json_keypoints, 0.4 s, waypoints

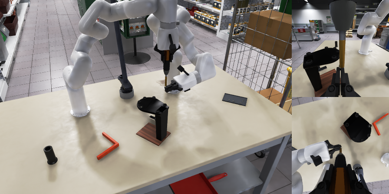R 353 131 408, -1 0 -100, -19 -98 0, 30. L 355 150 222, 0 -98 -18, -100 0 0, 2. Camera 1282 -328 856, -78 29 -55, 36 93 -3
{"right": {"points": [353.4, 131.6, 528.1, 357.5, 156.1, 408.0, 347.8, 106.8, 408.2]}, "left": {"points": [354.8, 268.1, 243.8, 343.9, 150.0, 222.1, 365.9, 150.1, 222.2]}}

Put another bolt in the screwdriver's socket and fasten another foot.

{"right": {"points": [351.9, 127.1, 532.6, 355.1, 146.8, 412.6, 347.3, 107.2, 412.6]}, "left": {"points": [354.6, 267.5, 239.3, 344.3, 148.9, 221.4, 365.0, 148.9, 221.5]}}
